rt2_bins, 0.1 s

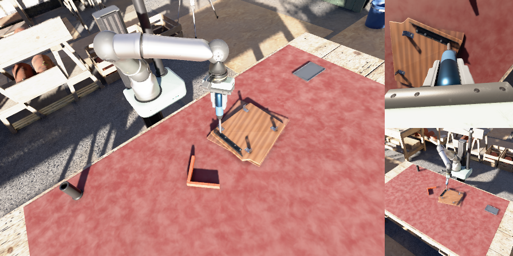R 518 140 190, 10 -10 -99, -87 -50 -3, 32. Base. Camera 1001 -228 808, -57 27 -77, 57 81 -15

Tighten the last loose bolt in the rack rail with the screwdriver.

0 125 131 126 123 124 128 253 128 128 128
